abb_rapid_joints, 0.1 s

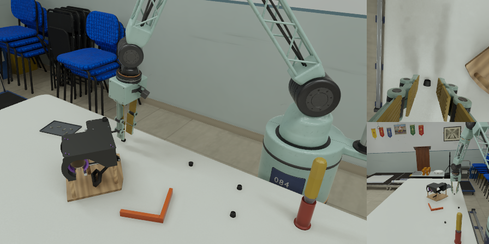R joints 60 33 122 -16 17 46, 345 -606 818, 0 -17 -99, 100 0 0, 38. Torso joints 6. Base. Camera 1096 162 1461, -73 -48 -49, -56 83 2
MoveAbsJ [60.2,32.7,121.8,-16.5,17.5,45.5], vmax, fine, tool0;
g_MoveTo 38.4;
Set_torso [6.2];
Set_base [0.0,0.0,0.0];

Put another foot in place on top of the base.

MoveAbsJ [60.3,33.6,121.8,-17.2,16.6,46.3], vmax, fine, tool0;
g_MoveTo 29.4;
